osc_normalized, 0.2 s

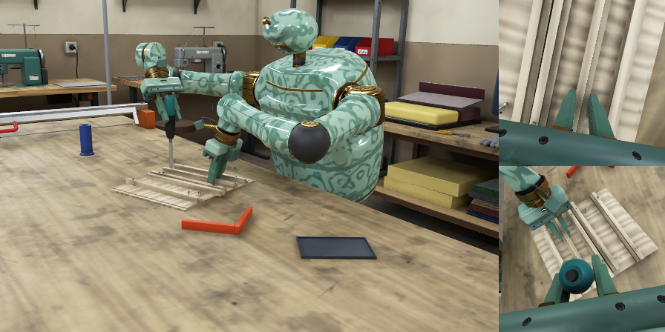R 529 -140 179, 0 60 -80, 100 0 0, 29. L 470 -3 23, 10 -29 -95, -94 -34 0, 19. Base. Camera 1206 1175 439, -57 -78 -26, -81 58 2

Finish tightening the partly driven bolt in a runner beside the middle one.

[-0.004, -0.001, -0.014, 0.000, 0.000, 0.000, 0.98, 0.000, 0.000, 0.000, 0.000, 0.000, 0.000, 0.83, 0.000, 0.000, 0.000]
